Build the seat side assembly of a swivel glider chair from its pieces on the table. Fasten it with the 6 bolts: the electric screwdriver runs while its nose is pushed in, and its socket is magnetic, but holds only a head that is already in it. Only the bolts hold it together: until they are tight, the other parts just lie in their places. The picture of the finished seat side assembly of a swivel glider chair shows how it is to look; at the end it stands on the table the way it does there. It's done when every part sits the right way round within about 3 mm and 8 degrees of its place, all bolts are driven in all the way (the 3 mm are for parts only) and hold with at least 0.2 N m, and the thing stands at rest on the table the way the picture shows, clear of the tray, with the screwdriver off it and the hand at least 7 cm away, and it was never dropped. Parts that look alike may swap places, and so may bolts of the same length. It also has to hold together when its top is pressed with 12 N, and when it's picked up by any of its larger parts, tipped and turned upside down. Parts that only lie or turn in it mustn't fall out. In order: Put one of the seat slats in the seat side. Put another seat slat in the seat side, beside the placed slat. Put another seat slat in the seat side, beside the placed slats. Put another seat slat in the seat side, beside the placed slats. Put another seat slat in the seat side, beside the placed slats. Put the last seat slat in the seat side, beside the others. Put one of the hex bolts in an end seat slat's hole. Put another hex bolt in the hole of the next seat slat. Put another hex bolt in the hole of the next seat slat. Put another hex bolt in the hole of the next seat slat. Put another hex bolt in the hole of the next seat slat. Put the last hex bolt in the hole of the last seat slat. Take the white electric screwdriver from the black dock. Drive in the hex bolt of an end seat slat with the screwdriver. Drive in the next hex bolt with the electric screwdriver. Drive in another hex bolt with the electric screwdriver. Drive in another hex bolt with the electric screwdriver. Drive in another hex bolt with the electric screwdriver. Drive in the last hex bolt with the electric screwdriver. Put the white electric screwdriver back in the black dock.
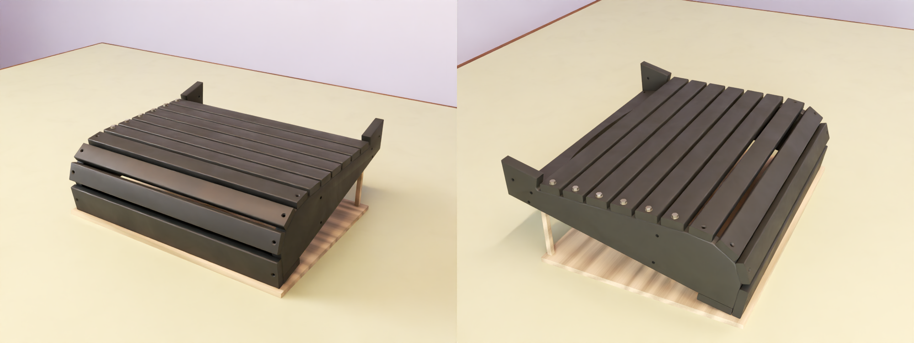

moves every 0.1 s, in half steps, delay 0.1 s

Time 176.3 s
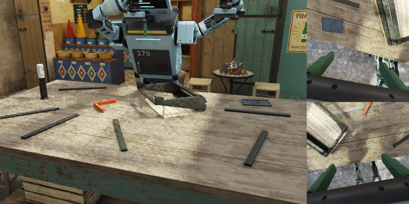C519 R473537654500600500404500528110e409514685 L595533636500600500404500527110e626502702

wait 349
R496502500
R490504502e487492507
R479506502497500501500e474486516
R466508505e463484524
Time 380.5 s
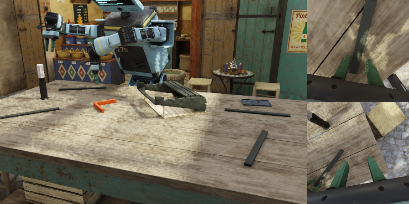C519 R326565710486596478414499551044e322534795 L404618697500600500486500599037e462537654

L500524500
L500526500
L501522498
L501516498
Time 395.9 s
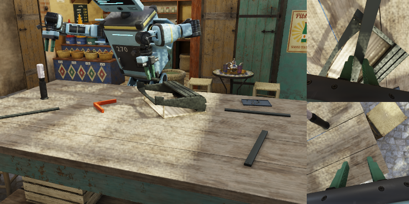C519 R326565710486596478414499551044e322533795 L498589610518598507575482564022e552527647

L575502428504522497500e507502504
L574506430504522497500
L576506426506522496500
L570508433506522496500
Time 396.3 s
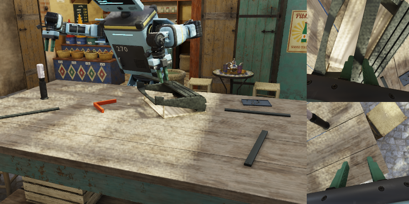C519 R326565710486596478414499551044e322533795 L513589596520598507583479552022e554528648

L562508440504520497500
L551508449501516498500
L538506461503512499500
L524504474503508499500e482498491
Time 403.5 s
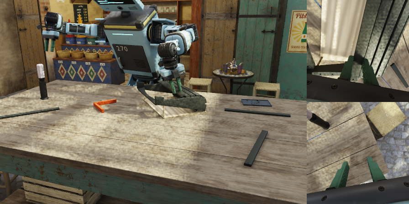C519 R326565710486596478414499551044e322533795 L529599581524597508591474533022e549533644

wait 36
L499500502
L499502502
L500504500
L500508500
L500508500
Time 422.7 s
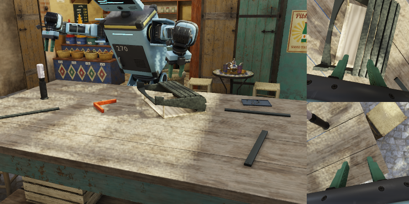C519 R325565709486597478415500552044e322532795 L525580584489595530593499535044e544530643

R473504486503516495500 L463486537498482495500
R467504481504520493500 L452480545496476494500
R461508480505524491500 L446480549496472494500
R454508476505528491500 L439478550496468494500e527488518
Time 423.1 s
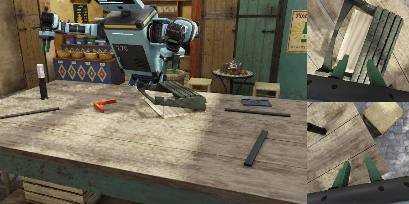C519 R320565706488597481422502562037e322532790 L517577591490596527588496548044e553528647

R450508474505532491500 L435478552497466492500
R449506472505532491500 L434476554497464492500
R448504471506532492500 L434474554496464494500
R449506472506532492500 L438476551497466496500
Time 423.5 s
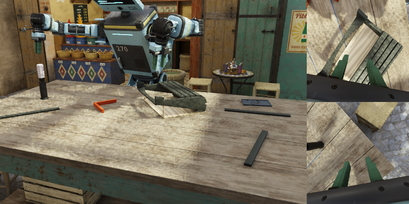C519 R310567701491599487436504577037e322533781 L505572601490597522575493566044e558526650

R449508472506532492500 L443478550497468496500e499484502
R449508472507532495500 L448478545497466496500
R451506473507528495500 L457482536497466496500
R456508475506526496500 L468490524497466496500
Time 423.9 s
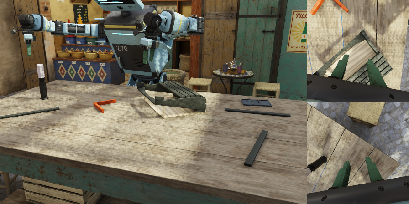C519 R298568694496600495460503591037e323532768 L490566614488598515552494585044e558523651

R464504479505522498500 L479492514497464496500
R472504484504516497500 L492496507497464496500
R480502490503512499500 L497498501496464498500
R488502494502508501500 L499500497496466498500e506494505
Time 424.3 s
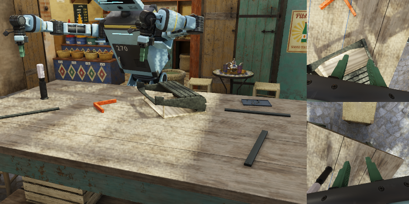C519 R290570690499600499475500597037e327530756 L485565617488599509527494596044e558522651

R493500496 L501500498496466498500
R496500498500502500500 L501500498496464498500
R500500500 L499502497496466500500
L499502497496466500500
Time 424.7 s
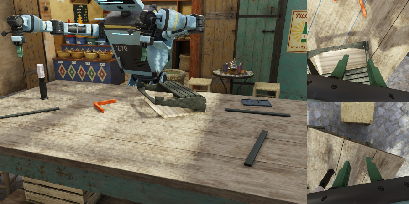C519 R288570689499600500479500598037e328530753 L485565617488599503500497600044e559521652

L501500498497464501500
L501498498496466503500
L499500497496466503500
L499500497496466503500e504494505
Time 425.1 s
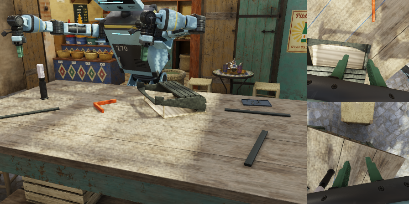C519 R288570689499600500480500598037e328530753 L485565616487599496474500597044e560522653

L501502498496466503500
L501500498496466503500
L499500497496466503500
L499500497495466504500
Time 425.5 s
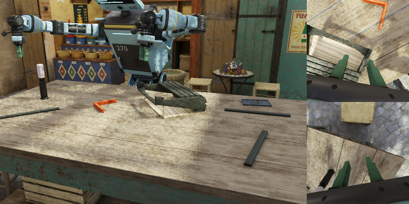C519 R288570689499600500480500598037e328530753 L485565616487599490449502586044e562522654

L501500498497466505500
L501500498497466505500
L499500497497468505500
L499500497497470505500
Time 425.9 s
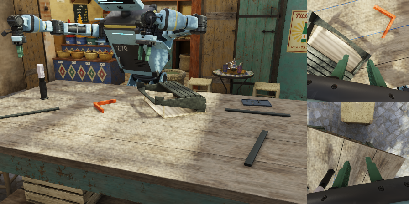C519 R288570689499600500480500598037e328530753 L485565615487598484428502570044e563522654

L499498497497476505500
L500498500497480505500
L500500500498486504500e503494504
L500502500499492502500
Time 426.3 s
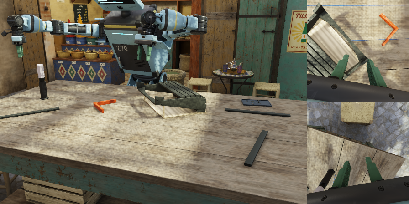C519 R288570689499600500480500598037e328530753 L485565615487597479416500554044e563523655

hold
L500500500500498500500
hold
hold
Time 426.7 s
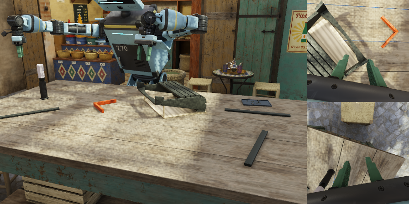C519 R288570689499600500480500598037e328530753 L485565615487597478414500551044e564522655

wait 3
B502503502
B505507504
B509512507
B512517511
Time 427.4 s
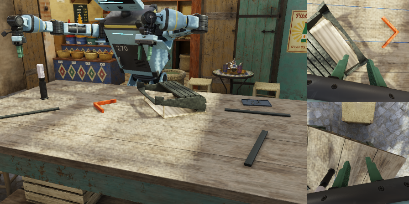C519 R289570687500600500479500598037e329530751 L486565614487597478413500550044e565522654

B515521514
B518525516
L501502498 B520529518
B521531520
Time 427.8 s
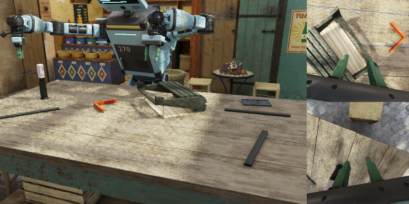C519 R297570670500600500475500597037e334530735 L497565605488597477411500546044e574522648

B523534521
B525536522
B526537523
B525536524
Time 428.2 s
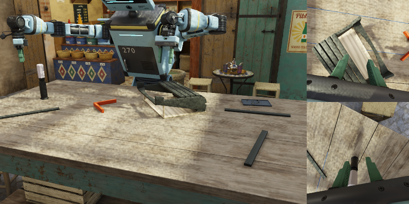C519 R311570642499600500469500595037e344530710 L515565590489597477409500541044e589522639

B525536523
B524535522
B523534521
B522531520
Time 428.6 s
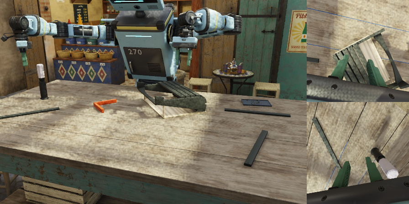C519 R327570617499600500463500593037e357530684 L534565578491597476406500535044e606522630

B520529518
B518525516
B515521514
B512516511
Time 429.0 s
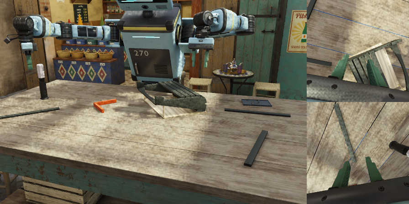C519 R345570592499600500457499590037e369530663 L554565566492597476404500529044e620522624

B508512508
B505508505
hold
hold
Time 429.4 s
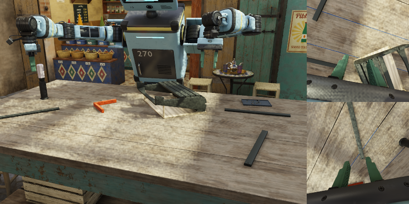C519 R352570582499600500455499589037e374530654 L562565562493597476404500526044e627522622

hold
hold
hold
hold
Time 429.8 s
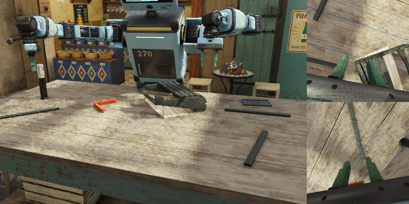C519 R352570582499600500455500589037e374530654 L562565562493597475403500526044e627522622

hold
hold
hold
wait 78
R502506501
